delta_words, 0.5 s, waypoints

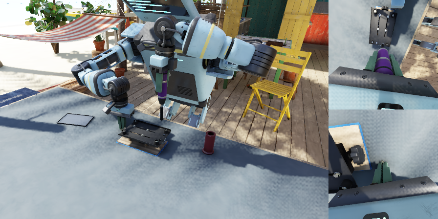R -175 554 852, 1 100 5, -95 0 31, 3. L 2 300 737, -4 100 3, 48 0 88, 33. Base. Camera 566, 2 47 88, 100 -4 0

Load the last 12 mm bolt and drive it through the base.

R up 25 tipnear 2 ccw 2 tipright 1 close 3 L left 20 up 10 away 15 tipright 1 close 32 B500499500
